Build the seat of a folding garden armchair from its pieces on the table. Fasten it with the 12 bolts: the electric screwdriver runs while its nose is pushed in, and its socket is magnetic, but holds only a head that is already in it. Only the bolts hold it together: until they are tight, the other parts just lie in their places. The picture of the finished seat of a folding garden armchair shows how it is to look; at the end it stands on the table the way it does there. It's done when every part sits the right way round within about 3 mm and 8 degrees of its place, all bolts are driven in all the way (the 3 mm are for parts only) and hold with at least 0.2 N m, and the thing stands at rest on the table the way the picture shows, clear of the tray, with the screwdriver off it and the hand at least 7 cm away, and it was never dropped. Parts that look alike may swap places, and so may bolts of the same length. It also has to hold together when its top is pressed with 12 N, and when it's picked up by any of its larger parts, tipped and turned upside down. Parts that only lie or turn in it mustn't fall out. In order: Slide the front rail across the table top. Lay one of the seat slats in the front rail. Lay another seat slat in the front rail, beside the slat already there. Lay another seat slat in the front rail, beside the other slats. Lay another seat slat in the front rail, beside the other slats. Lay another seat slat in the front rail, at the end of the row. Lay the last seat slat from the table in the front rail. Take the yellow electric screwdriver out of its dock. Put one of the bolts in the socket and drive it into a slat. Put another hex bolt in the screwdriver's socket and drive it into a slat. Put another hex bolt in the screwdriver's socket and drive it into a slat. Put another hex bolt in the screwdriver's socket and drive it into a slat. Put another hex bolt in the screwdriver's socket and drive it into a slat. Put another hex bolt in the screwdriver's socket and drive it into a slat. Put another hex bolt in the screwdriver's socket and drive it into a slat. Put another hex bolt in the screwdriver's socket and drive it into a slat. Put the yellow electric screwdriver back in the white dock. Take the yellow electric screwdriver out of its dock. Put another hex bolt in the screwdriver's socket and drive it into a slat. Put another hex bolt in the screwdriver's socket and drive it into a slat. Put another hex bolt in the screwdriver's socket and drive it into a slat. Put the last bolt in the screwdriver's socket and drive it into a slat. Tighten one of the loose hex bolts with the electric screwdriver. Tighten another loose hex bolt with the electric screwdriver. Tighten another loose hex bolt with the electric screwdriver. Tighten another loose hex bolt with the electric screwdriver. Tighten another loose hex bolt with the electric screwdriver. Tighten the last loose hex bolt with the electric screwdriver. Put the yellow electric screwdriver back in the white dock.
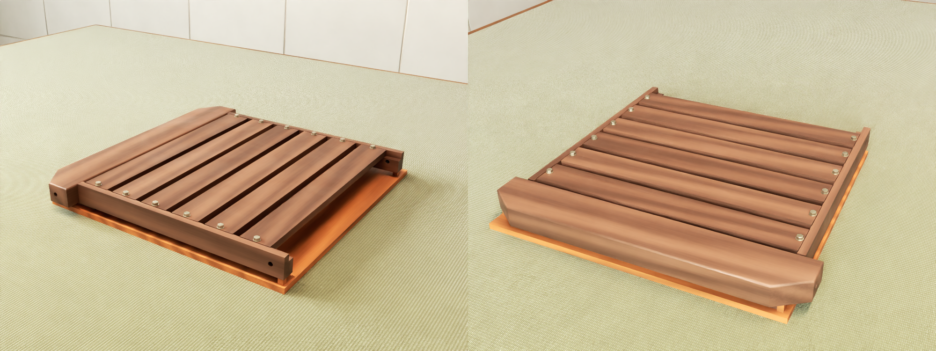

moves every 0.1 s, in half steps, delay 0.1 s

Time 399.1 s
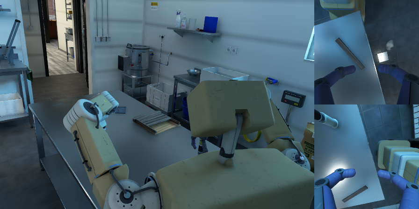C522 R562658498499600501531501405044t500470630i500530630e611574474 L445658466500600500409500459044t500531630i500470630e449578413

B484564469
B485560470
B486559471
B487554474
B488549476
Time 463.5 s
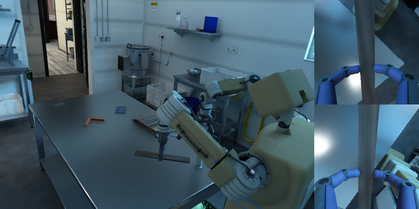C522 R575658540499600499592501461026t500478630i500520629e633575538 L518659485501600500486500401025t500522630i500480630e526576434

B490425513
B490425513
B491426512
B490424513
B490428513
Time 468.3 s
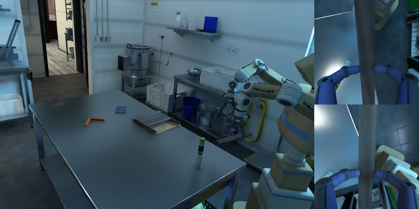C522 R634658622500600499596501529025t500478630i500520630e681575652 L626659543501600500553500415025t500522630i500480629e661576504

B509434586
B509433588
B509434587
Rt500510495 B509433588
B509435586
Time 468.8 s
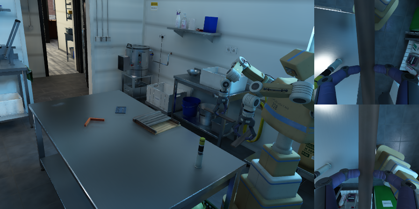C522 R620658621500600499582501557025t500478629i500520630e656575664 L637659543501600500576500436025t500522630i500480629e682576517

B509436585
B508439580
B508441577
B507443575
B507446572
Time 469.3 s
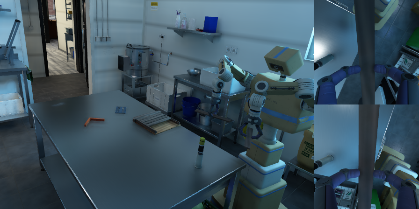C522 R609658616500600499564501577025t500478630i500520630e629575667 L646659546500600501591500458025t500522630i500480629e698576535

B506450566
B505454560
B504458555
B504461550
B504467543
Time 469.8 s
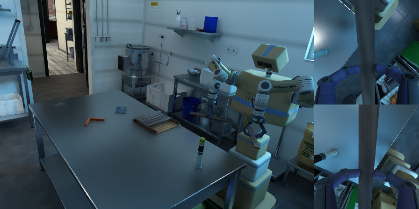C522 R600658609501600499542501591025t500478630i500520630e608575664 L653659551500600501599500483025t500522630i500480629e706576552

B503472537
B502478529
B501482523
B501488515
B500494508
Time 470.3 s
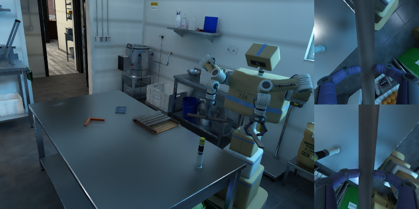C522 R597658605501600499531501595025t500478630i500520630e597575661 L656659553500600501600500494025t500522630i500480629e709576562

hold
hold
hold
hold
hold
hold
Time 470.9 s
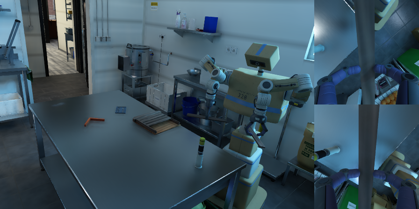C522 R597658605501600499531501595025t500478630i500520630e596575660 L657659553500600501600500495025t500522630i500480629e709576563

hold
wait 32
R496500509500506500500
R485508524501516502500
R473518539504526502500
R463524550504532502500
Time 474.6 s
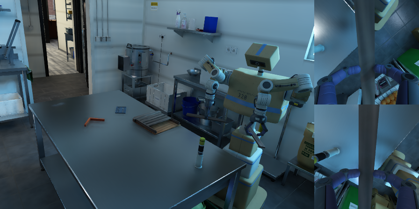C522 R595659607500600499535501594025t500478630i500520630e594576662 L657659553500600501600500495025t500522630i500480629e709576563

R458524553504536502500
R456526554502538503500
R458524553503538505500
R460522552505536504500
R461522554505538504500
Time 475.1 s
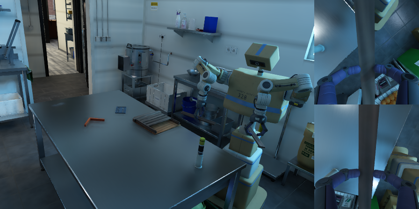C522 R584666620498600502563499578025t500478630i500520630e584580670 L656659554500600501600500495025t500522630i500480629e709576563

R461524554503538505500
R460524552503536505500
R459524555503536505500
R461524554503538505500i500486493
R461524551503538508500
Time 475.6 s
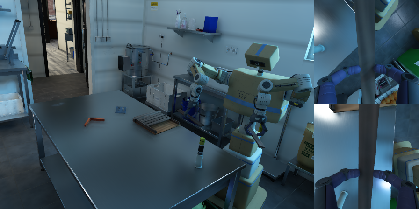C522 R574673632497600506584500555025t500478630i500520630e577585680 L656659554500600501600500495025t500522630i500480629e709576563

R460526549503538508500e485516524
R461526551502536506500
R460524552502536506500
R459524555503536508500
R460522552503536508500
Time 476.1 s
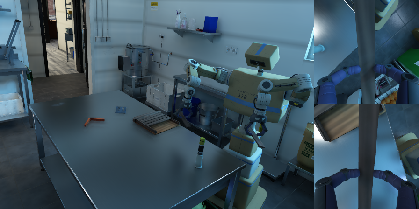C522 R562681647494599510598504520025t500478630i500520630e572590689 L656659554500600501600500495025t500522630i500480629e709576563

R458524550501538509500
R457524551501538509500
R460524552501536509500
R461524551501536509500
R462522548501536509500
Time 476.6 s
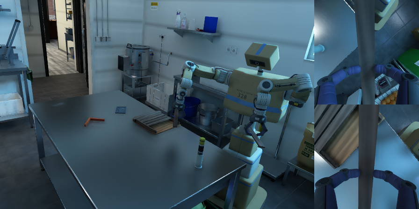C522 R551687660492599514599510490025t500478630i500520630e570595697 L656659554500600501600500495025t500522630i500480629e709576563

R460520549501536509500
R461520551502536511500e497514514
R461522554502538511500
R460522552500538512500
R460522552499536510500
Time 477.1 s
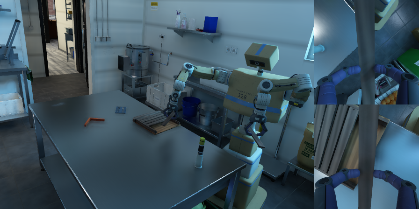C522 R540694673489598518589517458025t500478630i500520630e568600702 L656659554500600501600500495025t500522630i500480629e709576563

R460524552499536510500
R464528544499532510500
R470538535499526510500
R480544525500520507500
R491542513500510504500
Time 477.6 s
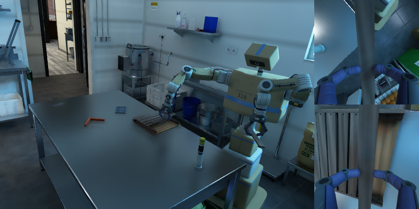C522 R528704686488597522568524431025t500478630i500520630e568607705 L656659554500600501600500495025t500522630i500480629e709576563

R500530504e501532490
R503512501
hold
hold
hold
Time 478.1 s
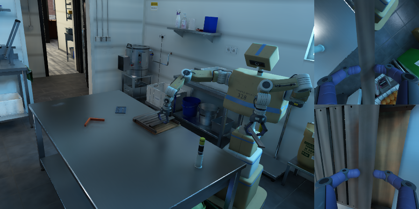C522 R527711688487597523565526428025t500478630i500520630e568613704 L656659554500600501600500495025t500522630i500480629e709576563

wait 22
R503500501
R502508499501500502500
R501510497
R501506497
R500500500499500503500
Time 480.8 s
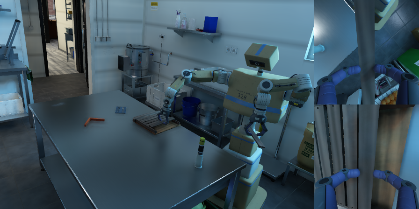C522 R526712688486596523565526428025t500478630i500520630e568614703 L656659554500600501600500495025t500522630i500480629e709576563

R502498499
R502500499498500504500
R502502499496500505500
R503502501
hold
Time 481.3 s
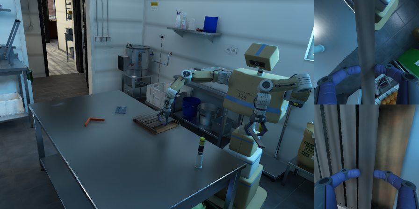C522 R526714687484596522564527428025t500479630i500520630e568614704 L656659554500600501600500495025t500522630i500480629e709576563

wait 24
Rt500507496i500489495
Rt500503499i500496499
Rt500499500i500501500
Rt500497500i500503500
Rt500494500i500506500
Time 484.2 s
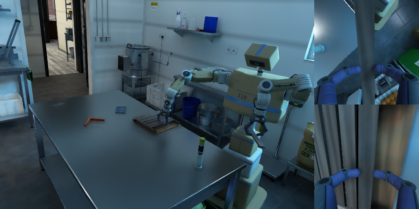C522 R526714687484596521564527428026t500478630i500520630e568615704 L656659554500600501600500495025t500522630i500480629e709576563

Rt500495500
Rt500497500 Lt500489495i500516492
Ri500502501
Rt500499500i500502501
hold
